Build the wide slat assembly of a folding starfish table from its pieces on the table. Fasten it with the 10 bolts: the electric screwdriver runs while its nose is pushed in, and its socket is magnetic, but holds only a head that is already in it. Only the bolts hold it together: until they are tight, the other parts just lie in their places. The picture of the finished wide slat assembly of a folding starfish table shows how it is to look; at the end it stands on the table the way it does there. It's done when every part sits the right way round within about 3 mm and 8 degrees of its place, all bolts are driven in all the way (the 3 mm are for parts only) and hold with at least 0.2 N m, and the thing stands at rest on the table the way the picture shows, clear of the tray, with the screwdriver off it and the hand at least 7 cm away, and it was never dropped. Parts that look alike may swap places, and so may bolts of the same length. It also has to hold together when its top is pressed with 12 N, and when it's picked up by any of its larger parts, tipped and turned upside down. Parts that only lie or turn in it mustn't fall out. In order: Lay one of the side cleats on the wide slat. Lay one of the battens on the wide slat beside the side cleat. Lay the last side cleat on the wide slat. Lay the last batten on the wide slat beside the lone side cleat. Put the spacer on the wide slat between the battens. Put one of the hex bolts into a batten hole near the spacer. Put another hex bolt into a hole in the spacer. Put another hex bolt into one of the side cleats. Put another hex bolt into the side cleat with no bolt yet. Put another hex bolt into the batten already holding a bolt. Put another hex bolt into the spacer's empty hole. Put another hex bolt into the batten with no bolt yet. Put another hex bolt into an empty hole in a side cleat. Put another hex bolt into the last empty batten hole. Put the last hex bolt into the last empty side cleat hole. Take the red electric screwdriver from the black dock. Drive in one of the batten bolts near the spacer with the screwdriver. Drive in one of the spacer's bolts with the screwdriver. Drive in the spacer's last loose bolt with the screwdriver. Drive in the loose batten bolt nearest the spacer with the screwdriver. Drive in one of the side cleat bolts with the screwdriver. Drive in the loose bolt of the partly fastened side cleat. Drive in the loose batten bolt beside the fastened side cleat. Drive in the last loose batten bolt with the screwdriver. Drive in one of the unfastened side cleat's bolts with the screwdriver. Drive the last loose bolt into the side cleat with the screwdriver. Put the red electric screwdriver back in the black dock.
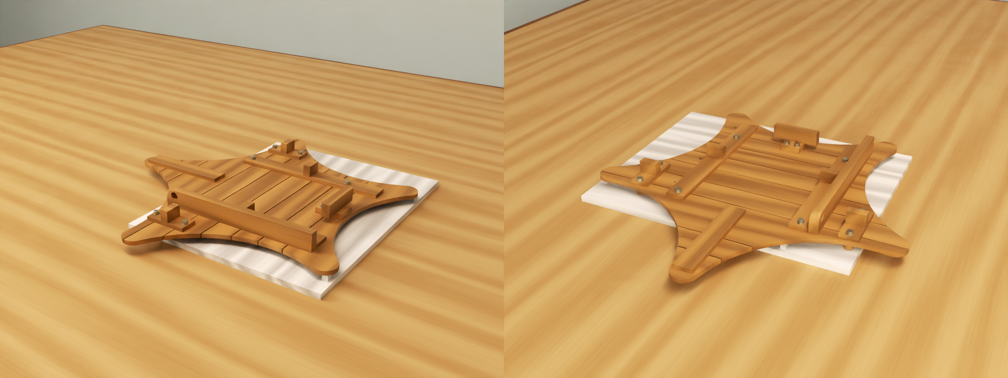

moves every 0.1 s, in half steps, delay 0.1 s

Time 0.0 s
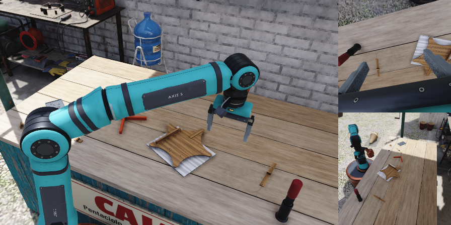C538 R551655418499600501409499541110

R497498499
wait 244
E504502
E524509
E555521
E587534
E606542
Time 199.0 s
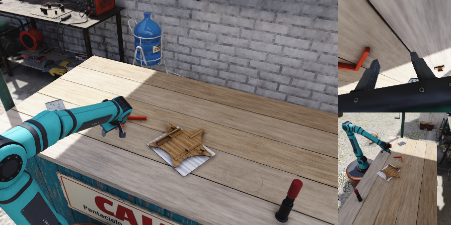C538 R429727500465586536429501430062

R364502524514498517500
R364502526516498518500
R366500524517498517500
R367502523517498517500
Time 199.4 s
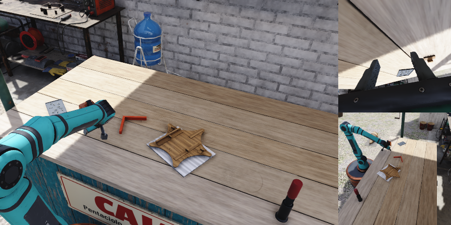C538 R409727503458580542429500429062

R367500522516498516500
R366500524516498516500
R366500521515498516500
R367504516515498518500
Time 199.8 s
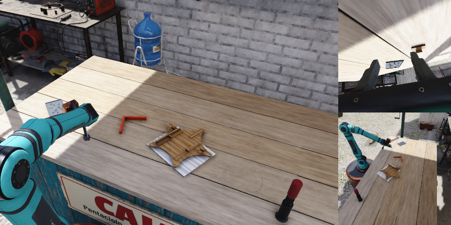C538 R384728508450571549430501428062

R380512512514498517500
R394522509514498514500
R415536507510498510500
R433544509507498507500
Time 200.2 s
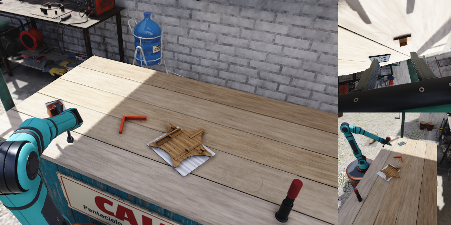C538 R363730511444562554431500428062

R459548509
R477546505
R490534504501500501500
R496520501
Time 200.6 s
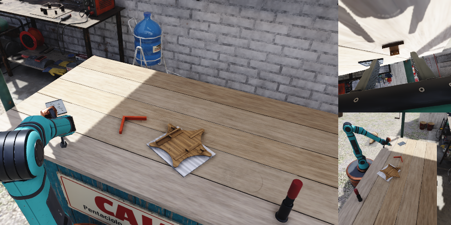C538 R354738512442559556431501427062

R499510501
hold
hold
R500498497
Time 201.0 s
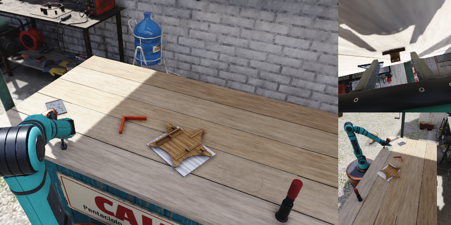C538 R353741513442559556431501427062

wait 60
R499500499501500501500
R496504501
R493508504500500503500
R490510510
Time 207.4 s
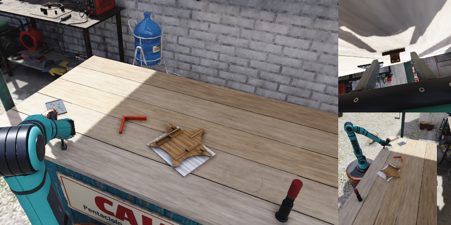C538 R353741513441558556431500427062

R490510510
R490510510
R491506505
R496502501500500500460
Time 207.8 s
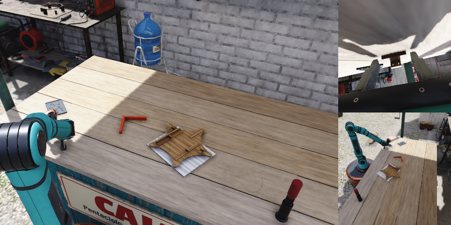C538 R351743515441558556431500427062

R499498499500500500460
R501496499500500500460
R501496499500500500490
R500496500501500499490
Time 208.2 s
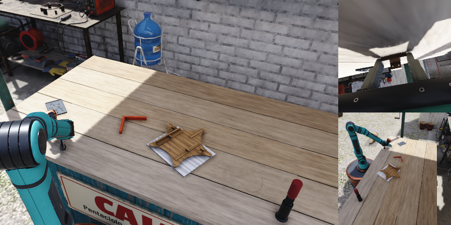C538 R351744515441558556431500427047

R499498499501500499490
hold
R500498497
hold
hold
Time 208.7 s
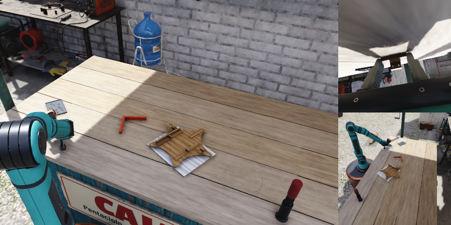C538 R351744515441558556431500427047

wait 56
R501496499501500501507
R501494499
R500490497500500500500
R502486496496500496500
R502482496492500491500
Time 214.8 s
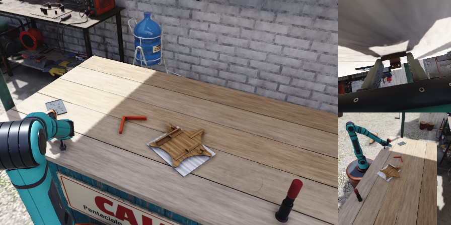C538 R351743515441558556431500427047

R506482497486500486500
R510482499481500480500
R514486497477500475500
R516488499472500471500
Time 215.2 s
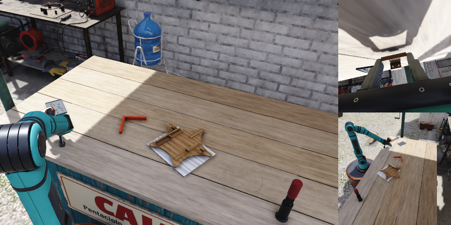C538 R351741515445566552431500427047

R517492498470500468500
R520496498467502465507
R520498498467502465500
R520498498467502465500
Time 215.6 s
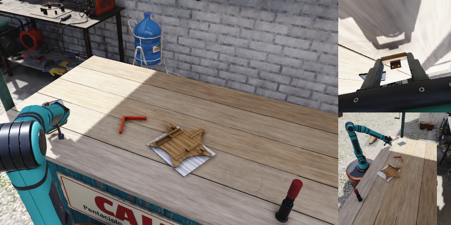C538 R354740515458582539432499427047

R520498498468500464500
R520498498468500464500
R518498496468500464500
R520498495467500465500
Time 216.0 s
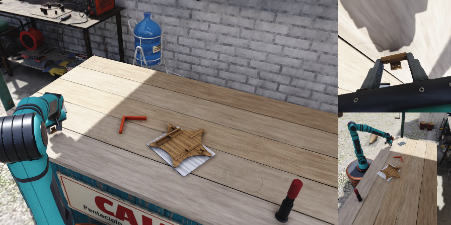C538 R357740514476595522431500427047

R519498493467500465500
R519498493467500465500
R519496493467502465500
R520498495467502465500
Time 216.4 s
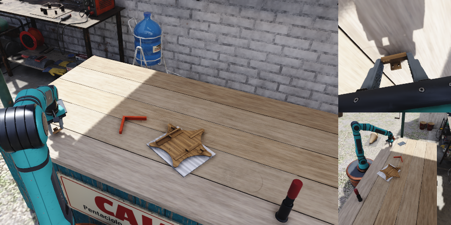C538 R360740514496600504431500427047

R517498495466500464500
R517500495465500464500
R517502495467500465500
R517502495465500467500
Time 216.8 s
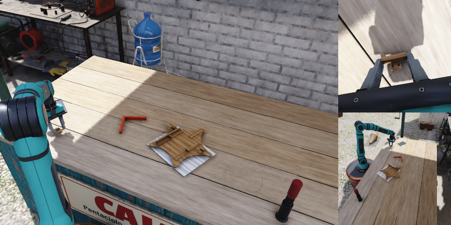C538 R363740513517597484431500428047

R516502493467500468500
R514502495471500470500
R513504493475500474500
R510504496481500480500
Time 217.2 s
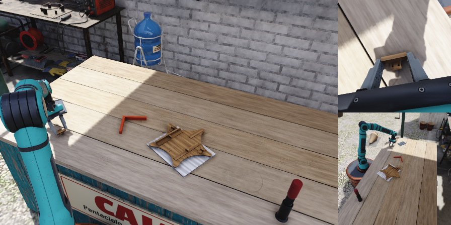C538 R366741513534588467431500428047

R506504494488500487500
R504504496493500493500
R502502496
R500500497499500499500
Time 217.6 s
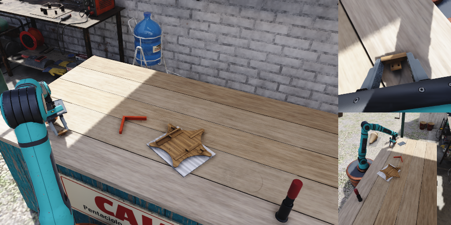C538 R367742512543581459431500428047

hold
hold
hold
hold
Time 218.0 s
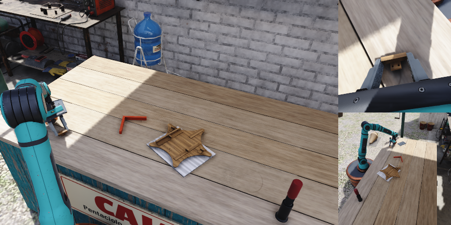C538 R367742512543580458431500428047

R501498499
R503500497
R504504499503500503500
R500508500511500512500
R497508503519500520500
R496504501525500526500
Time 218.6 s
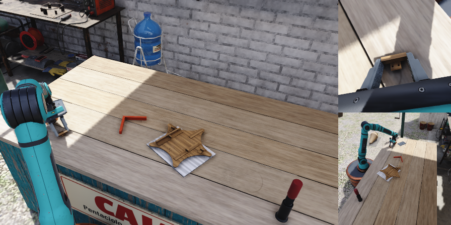C538 R368743512541583461431500428047

R496504504528500529500
R496504504529500530507
R496504504528500529500
hold
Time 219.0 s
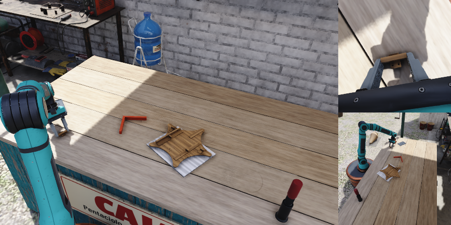C538 R367744513527593474431500428047

R499500499510500510500
hold
hold
hold
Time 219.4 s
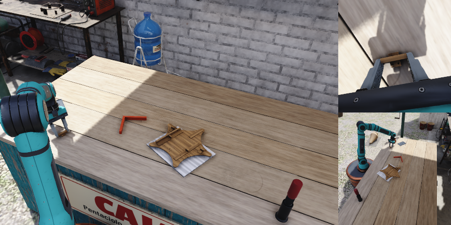C538 R366744514521596480431500428047

hold
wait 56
R501500499500500500490
hold
R501498499
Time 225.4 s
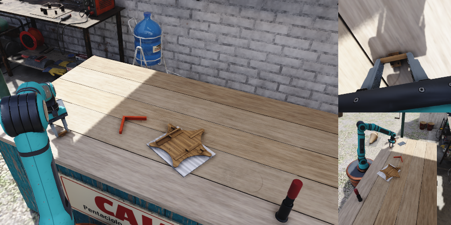C538 R366744514521596480431500428047

R503494497
R509490497501502501500
R520482492500506500500
R537478487500512500500
R558474482499520499500
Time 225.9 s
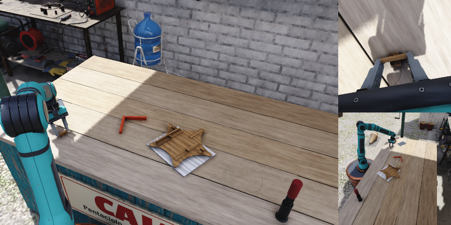C538 R367743513520596480430500429047

R582474477499526499500
R604472471497534497500
R619474465497538497500
R628474467497542498500
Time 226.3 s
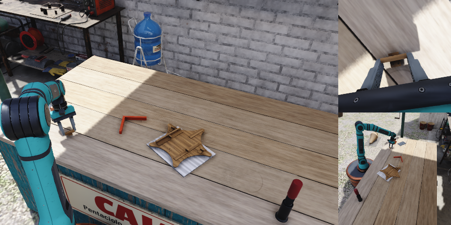C538 R380739510517596476421499439047

R632474469498542496500
R633476472498542496500
R631478472497542496500
R628482470497544497500
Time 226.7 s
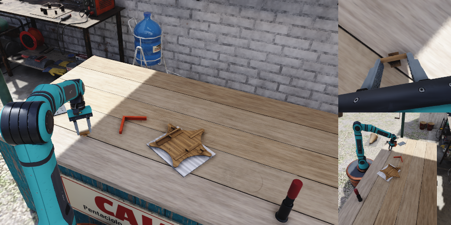C538 R401735505512595471408499461047

R626486469497544497500
R627486470497544497500
R627486470498544500500
R628484470498544500500
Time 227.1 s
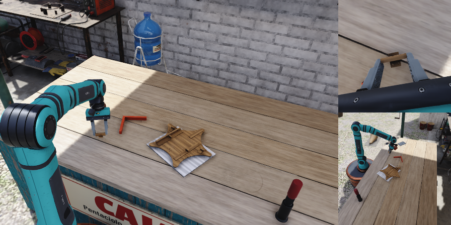C538 R422733500504594467401499486047

R629486470498542498500
R630488468496542498500
R633492469496542498500
R633496469496544498500
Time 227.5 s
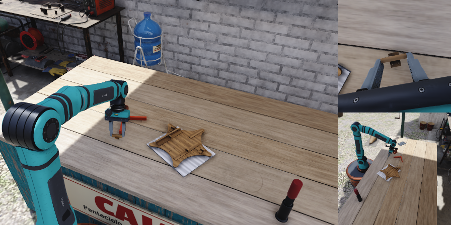C538 R441731496496594466400499508047

R631498473498544498500
R630502474498544499500
R626504474497544499500
R625506475496544500500
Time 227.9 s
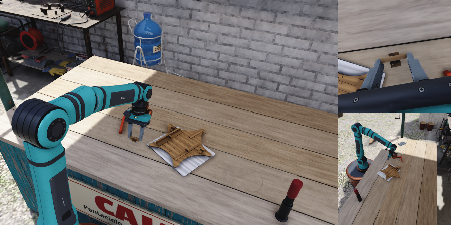C538 R466731491486593467407499537047

R625510474496542502500
R624510477498542501500
R617514480497540499500
R603518482497534500500
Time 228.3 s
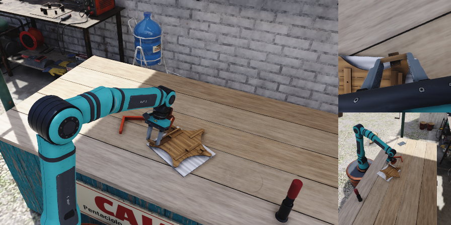C538 R487732487477592470419499559047

R582524486497528500500
R560524491500520500500
R537522494500512500500
R518516498
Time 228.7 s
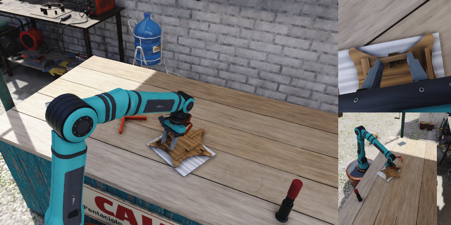C538 R503736485471592473431499573047

R506510500
hold
hold
hold
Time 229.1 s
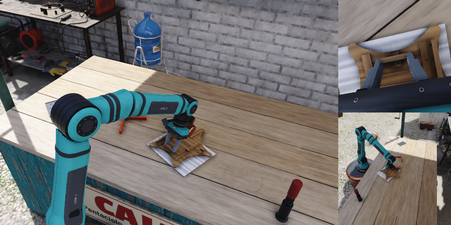C538 R505739485470592474433499574047

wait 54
R496502499
R496504499499502499500
R494508500
R497510500
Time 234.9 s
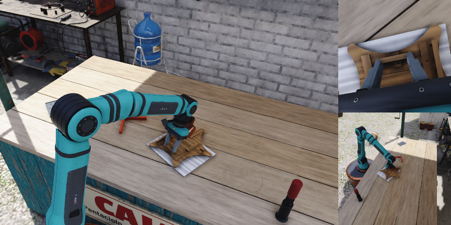C538 R505739485471592474434500575047

R497508500
hold
hold
R499502499501500499500
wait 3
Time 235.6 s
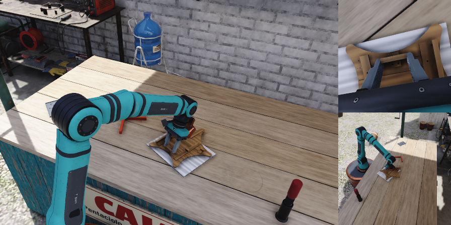C538 R505740485470592474434500575047

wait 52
R499502499501500499515
R499502499501500499507
hold
R497494500
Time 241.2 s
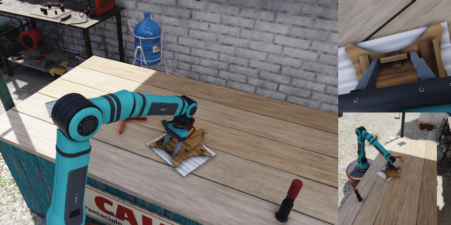C538 R505741485471592474434500575055

R497490500
R497476503
R497458503
R493438507
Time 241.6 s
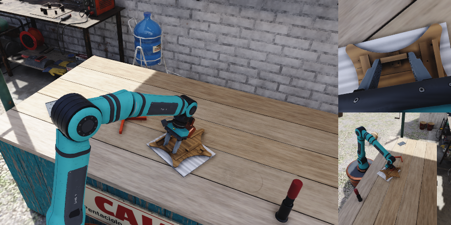C538 R505740485471592474434500575054

R488422511503500500466
R474420517505500497500
R458426524508500494500
R434442532511502488500
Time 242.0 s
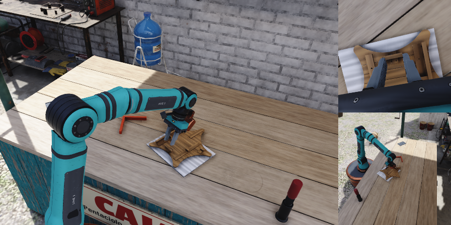C538 R503729487471593476434499575022

R413462538513502485500
R397480548516502482500
R387492556517504480500
R384500560518504479500
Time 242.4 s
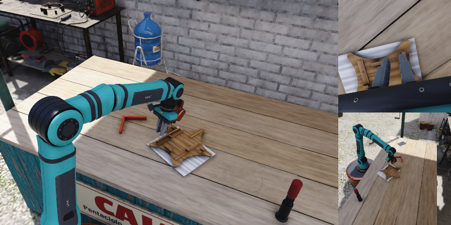C538 R491721493479596482434500575020

R384504561518504479500
R383504560520504480500
R382500560520504480500
R382498560521504478500
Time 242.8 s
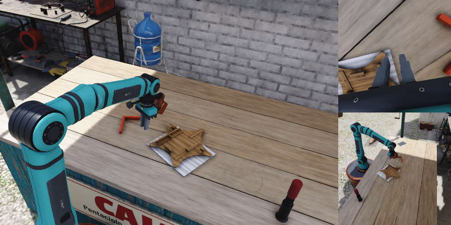C538 R471722503491599492436500577020

R382494561521504478500
R383494562520504478500
R383492562519504479500
R382494562519504479500
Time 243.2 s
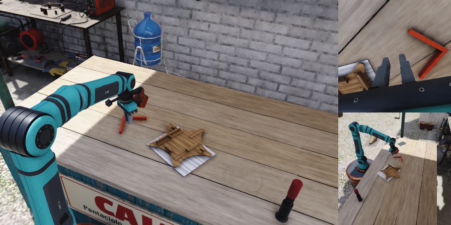C538 R452721514504600503438500578020

R383494561519504479500
R385494558519504479500
R385496555519502479500
R386498555518502479500
